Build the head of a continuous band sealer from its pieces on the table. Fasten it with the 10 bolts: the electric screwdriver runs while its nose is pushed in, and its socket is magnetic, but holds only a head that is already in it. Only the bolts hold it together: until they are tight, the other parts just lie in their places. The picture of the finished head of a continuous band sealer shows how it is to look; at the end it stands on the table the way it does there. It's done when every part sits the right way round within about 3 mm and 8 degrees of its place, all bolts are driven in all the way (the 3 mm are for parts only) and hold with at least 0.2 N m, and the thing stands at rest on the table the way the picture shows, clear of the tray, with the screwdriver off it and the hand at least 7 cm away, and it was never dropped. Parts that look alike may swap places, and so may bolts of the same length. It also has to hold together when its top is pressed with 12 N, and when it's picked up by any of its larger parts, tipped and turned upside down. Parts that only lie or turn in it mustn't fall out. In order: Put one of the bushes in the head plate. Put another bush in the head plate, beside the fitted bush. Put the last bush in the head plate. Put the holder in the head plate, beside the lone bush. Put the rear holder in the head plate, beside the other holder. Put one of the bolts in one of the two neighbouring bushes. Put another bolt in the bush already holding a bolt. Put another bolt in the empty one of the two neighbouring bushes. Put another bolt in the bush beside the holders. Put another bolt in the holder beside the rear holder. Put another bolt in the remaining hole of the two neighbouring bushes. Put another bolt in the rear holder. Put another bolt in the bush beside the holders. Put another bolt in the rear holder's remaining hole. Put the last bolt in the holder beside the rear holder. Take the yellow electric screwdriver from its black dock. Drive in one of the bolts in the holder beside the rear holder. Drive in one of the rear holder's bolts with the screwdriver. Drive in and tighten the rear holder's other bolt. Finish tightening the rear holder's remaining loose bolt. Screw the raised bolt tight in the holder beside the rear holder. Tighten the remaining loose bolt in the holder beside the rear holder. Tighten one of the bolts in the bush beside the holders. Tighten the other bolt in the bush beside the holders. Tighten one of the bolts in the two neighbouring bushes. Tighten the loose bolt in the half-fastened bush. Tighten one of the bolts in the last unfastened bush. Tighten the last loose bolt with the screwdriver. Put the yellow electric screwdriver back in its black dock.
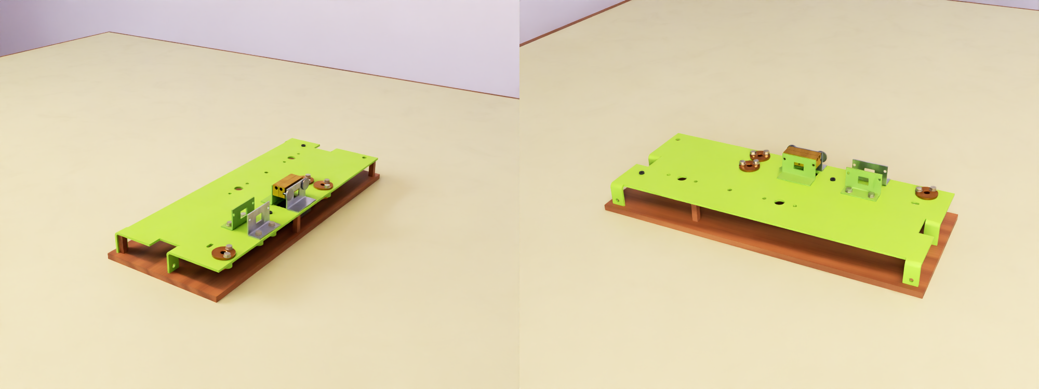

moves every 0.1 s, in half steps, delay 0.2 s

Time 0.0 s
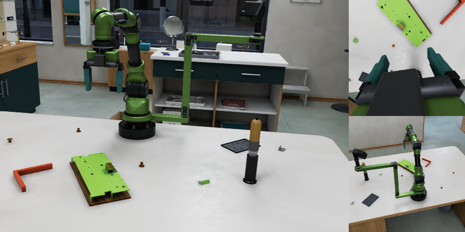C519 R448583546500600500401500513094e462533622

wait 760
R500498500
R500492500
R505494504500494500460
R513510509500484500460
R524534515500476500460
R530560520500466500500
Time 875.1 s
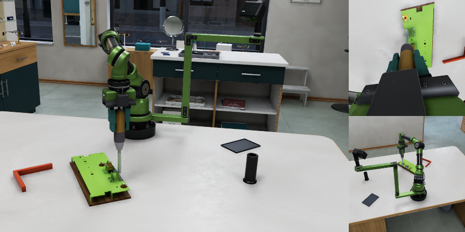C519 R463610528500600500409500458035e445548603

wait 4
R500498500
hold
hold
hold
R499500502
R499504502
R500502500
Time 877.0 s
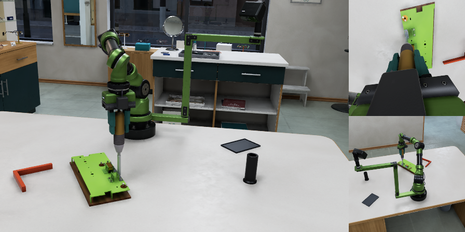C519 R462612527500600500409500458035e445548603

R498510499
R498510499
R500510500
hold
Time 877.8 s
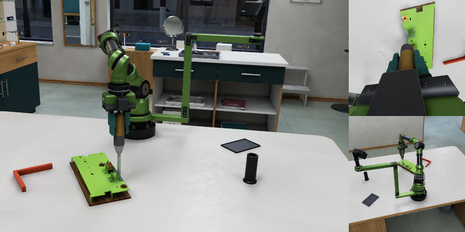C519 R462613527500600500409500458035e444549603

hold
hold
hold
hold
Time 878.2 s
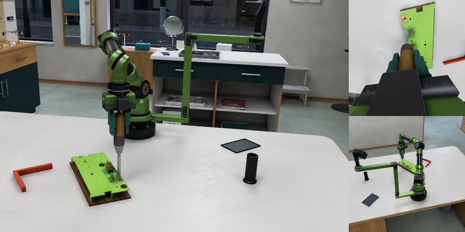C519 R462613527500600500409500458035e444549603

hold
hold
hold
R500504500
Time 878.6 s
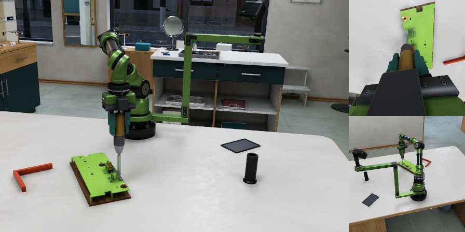C519 R463613527500600500409500458035e444549603

R499496502
R500492503
R500494503
R500494503
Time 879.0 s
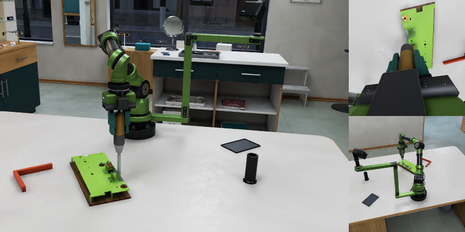C519 R463612527500600500409500458035e445548603

R500494500
R500496500
hold
hold
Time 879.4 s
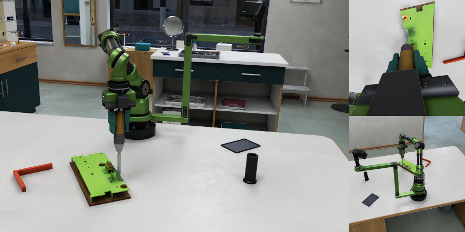C519 R462611528500600500409500458035e445548603

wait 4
R500500500
R500502500
R500502497
hold
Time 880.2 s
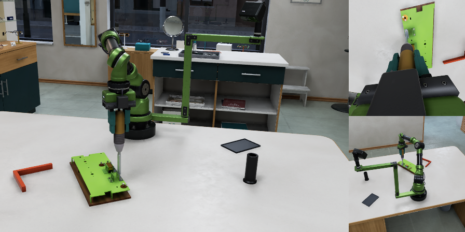C519 R462611528500600500409500458035e445548603

R500498497
hold
hold
hold
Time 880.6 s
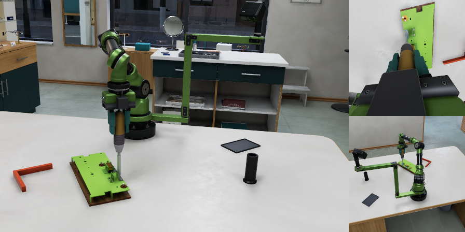C519 R462612527500600500409500458035e445548603

R498504499
R498510499
R500512497
R500510497
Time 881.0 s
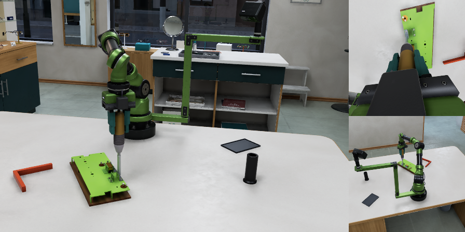C519 R462612527500600500409500458035e445548603

R500510500
R500510500
hold
hold
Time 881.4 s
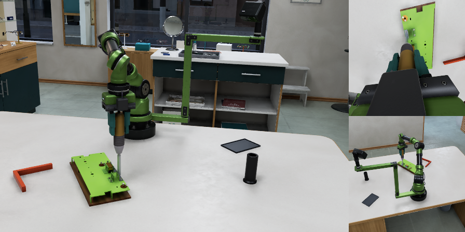C519 R462613527500600500409500458035e445549602

hold
hold
hold
hold
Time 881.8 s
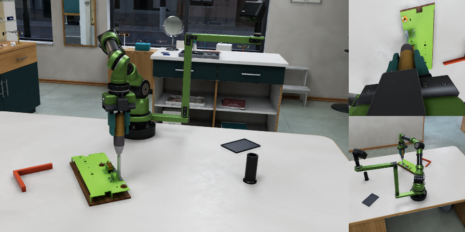C519 R462613527500600500409500458035e445548603

hold
hold
hold
hold
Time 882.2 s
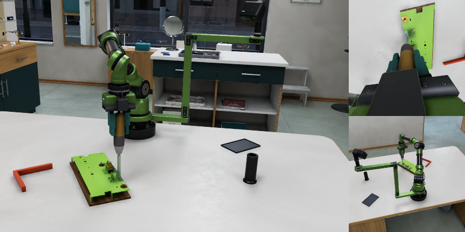C519 R462613527500600500409500458035e445548603

hold
hold
hold
R499508502
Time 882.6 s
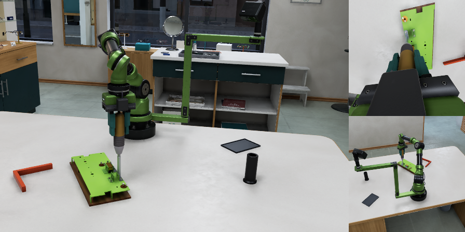C519 R462613527500600500409500458035e445549603

hold
R499508502
hold
hold
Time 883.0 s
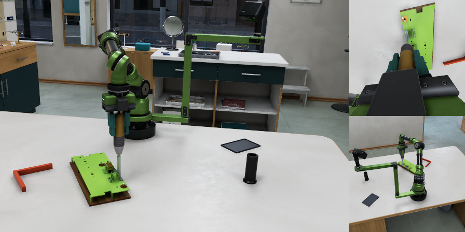C519 R462613527500600500409500458035e444549603

R500508500
R500510500
hold
hold
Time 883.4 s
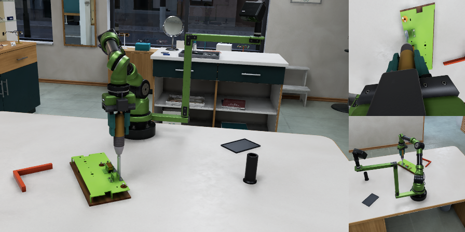C519 R462613527500600500409500458035e444549603

hold
R499508502
hold
hold
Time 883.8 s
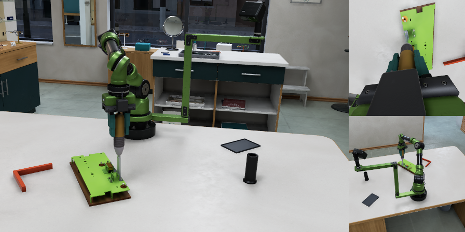C519 R462614527500600500409500458035e444549602

hold
R499510502
hold
hold
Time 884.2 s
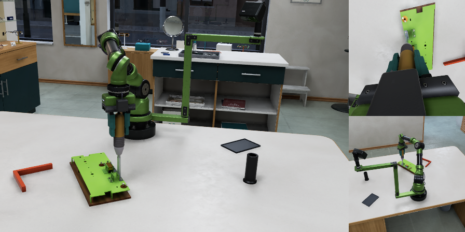C519 R462614527500600500409500458035e444549603

hold
hold
hold
hold
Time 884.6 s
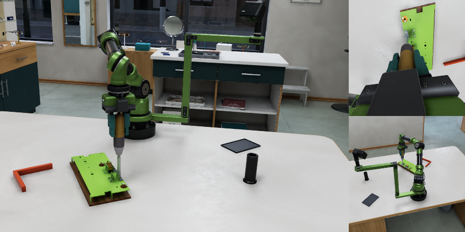C519 R462614527500600500409500458035e444549603

hold
hold
R500506500
R500500500
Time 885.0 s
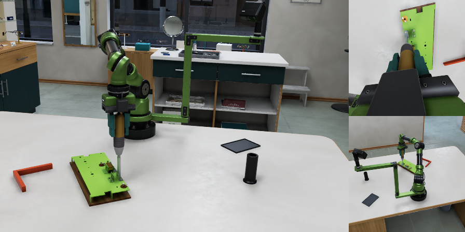C519 R462614527500600500409500458035e444549603

R499494502
R499490502
R502486501
R502486501
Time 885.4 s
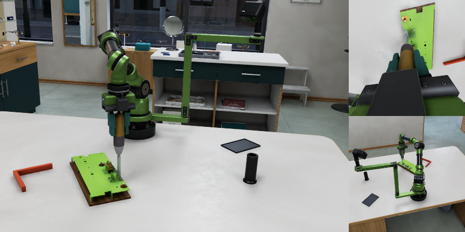C519 R462613527500600500409500458035e444548603

hold
hold
hold
hold
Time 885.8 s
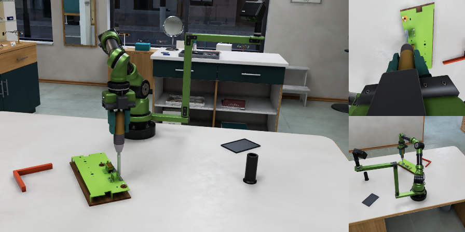C519 R462612527500600500409500458035e445548603

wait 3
R500492500
R500480500
R501468496e503502497
R506460487
R510466477
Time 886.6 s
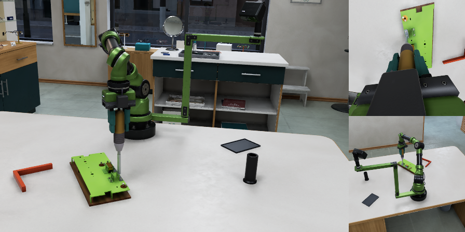C519 R462610527500600500409500459035e445548603

R514480472
R510494477
hold
hold
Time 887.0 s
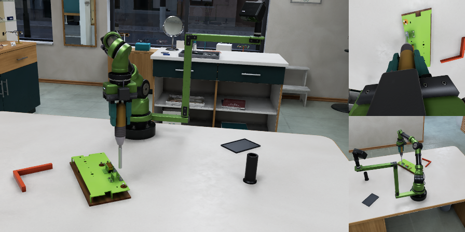C519 R464604523500600500409500458035e448550599

R500498500
hold
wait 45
R499502502
R499506504
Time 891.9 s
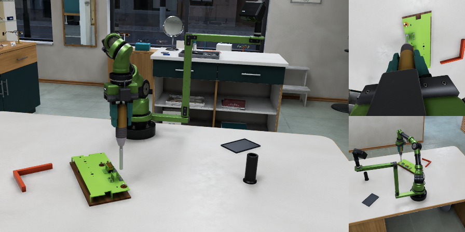C519 R465604521500600500409500458035e449551598

R499512504
R500516503
R502520501
R500520500
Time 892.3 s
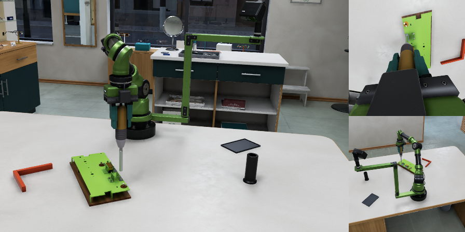C519 R465606522500600500409500458035e448551598

R500518500
R500512500
R500508500
R498508499
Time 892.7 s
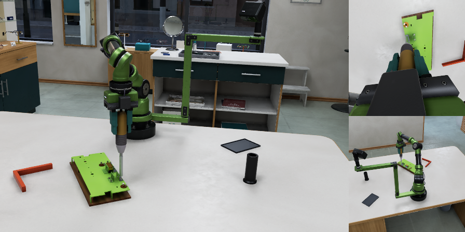C519 R465610522500600500409500458035e447552598

R498508499
R498506499
R500506500
R500512500
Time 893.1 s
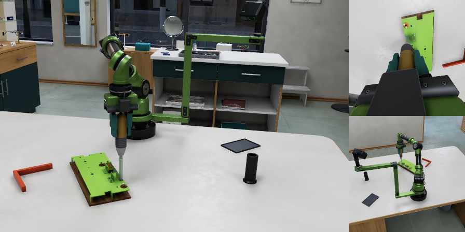C519 R465612522500600500409500458035e447552598

R500514500
R500514500
hold
hold
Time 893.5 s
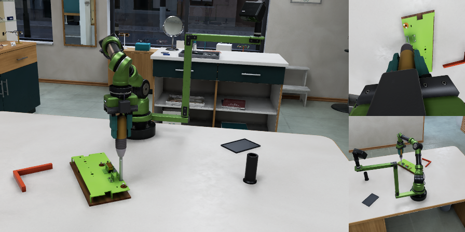C519 R465613522500600500409500459035e447552598

hold
hold
hold
R499508502
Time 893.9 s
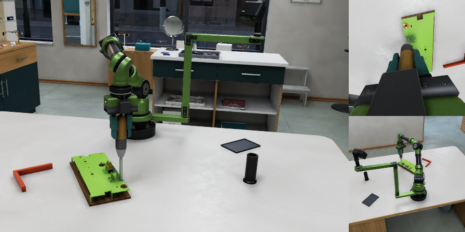C519 R465614522500600500409500459035e447552598

hold
R499510502
hold
hold
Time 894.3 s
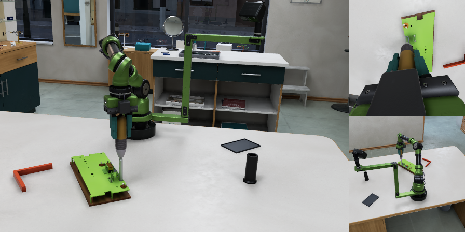C519 R465614522500600500409500458035e446552598

hold
hold
hold
hold
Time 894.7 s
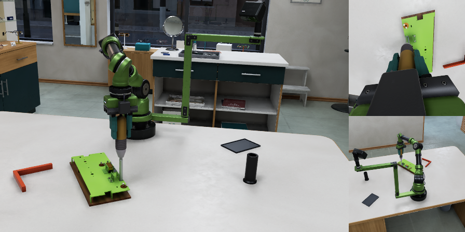C519 R465614522500600500409500458035e446552598

R500508500
hold
hold
hold
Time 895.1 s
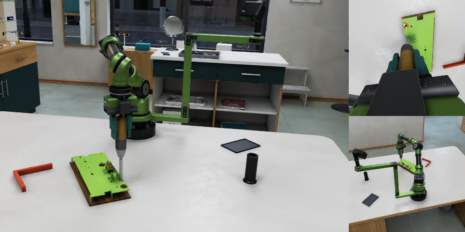C519 R465614522500600500409500458035e446552598

hold
hold
hold
hold
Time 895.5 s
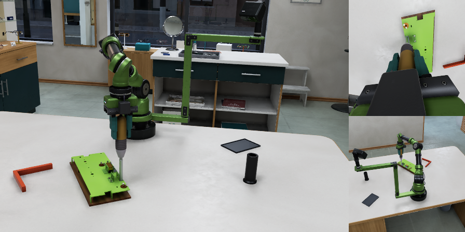C519 R465614522500600500409500458035e446552598

R499506502
R499498502
R499492502
R499488502
R499486502
hold
R503496500
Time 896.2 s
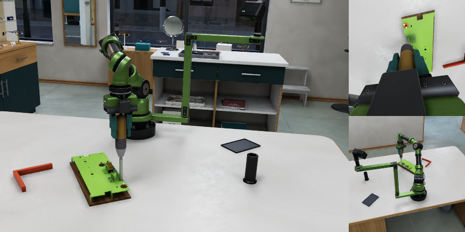C519 R465613522501600499409500458035e446552598

hold
hold
hold
hold
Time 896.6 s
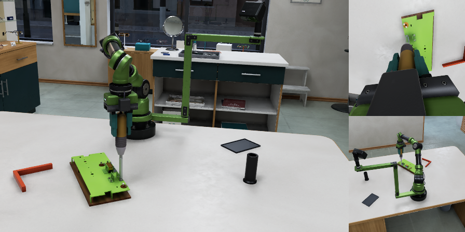C519 R465612522500600500409500458035e447552598

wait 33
R500494500
R500484500
R500472497
R501464493
R504462483
R510474467
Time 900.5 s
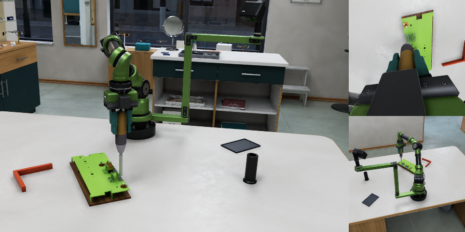C519 R465609522500600500409500458035e448552598

R512486458
R513494461
R511496472
hold
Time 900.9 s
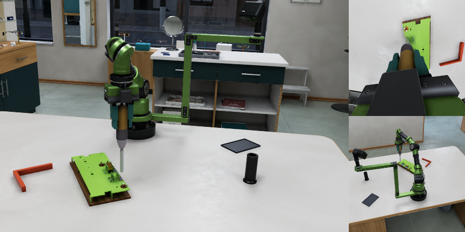C519 R466603516500600500409500458035e454557592

R500498497
hold
hold
hold
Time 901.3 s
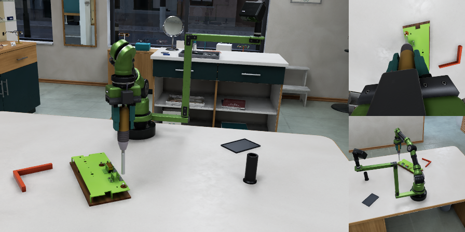C519 R468603512500600500409500458035e457561588

hold
R500498500
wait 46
R500502500
R500506500
R500514503
R500520503
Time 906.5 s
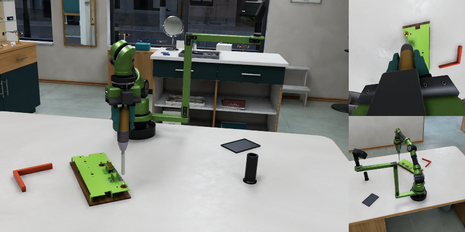C519 R468604512500600500409500458035e457561588

R500524500
R500524500
R500520500
R502512501
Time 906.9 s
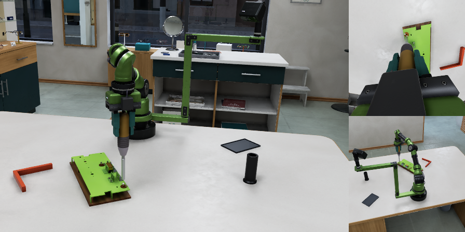C519 R468609512500600500409500458035e455560588

R502506501
R500502500
hold
R499500502
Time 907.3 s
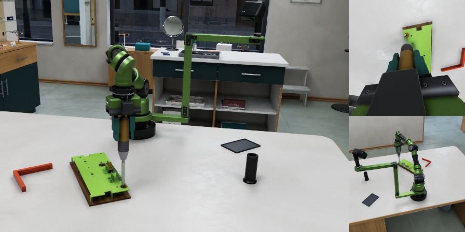C519 R468611512500600500409500458035e454560589

R499502502e490502499
R499508504
R500510503
R500510500
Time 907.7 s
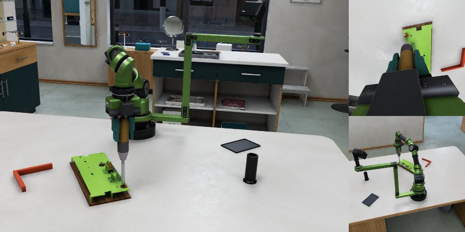C519 R468612513500600500409500458035e453561589

R500510500
hold
hold
hold
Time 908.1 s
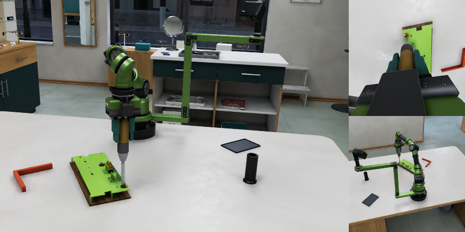C519 R468613513500600500409500458035e452561589

hold
hold
hold
hold
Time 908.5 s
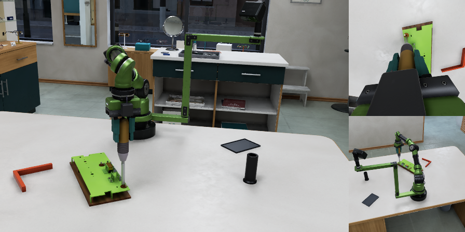C519 R468613513500600499409500458035e452560589

hold
hold
hold
hold
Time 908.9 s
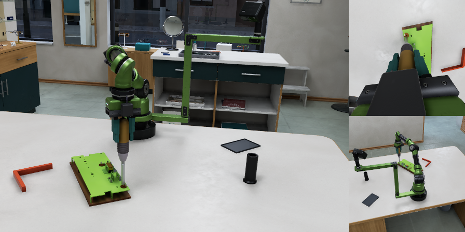C519 R468613513500600499409500458035e452560589

hold
hold
hold
R500508500
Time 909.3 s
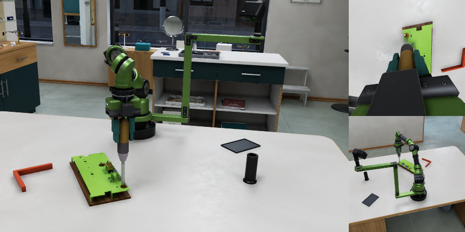C519 R468613513500600499409500458035e452561589

hold
hold
hold
hold
hold
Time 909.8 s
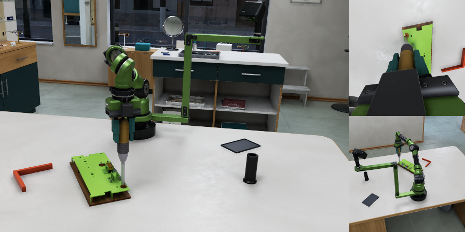C519 R468613513500600500409500458035e452561589

hold
hold
hold
hold
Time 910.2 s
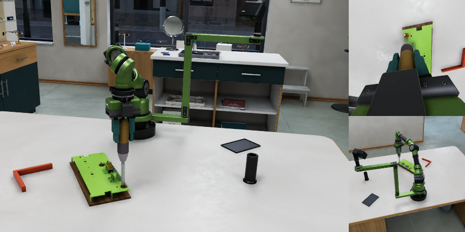C519 R468613513500600500409500458035e452561589

hold
hold
hold
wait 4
R500508500
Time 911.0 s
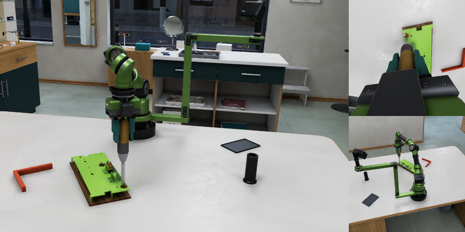C519 R468613513500600500409500458035e452561589

R500510500
hold
hold
hold
hold
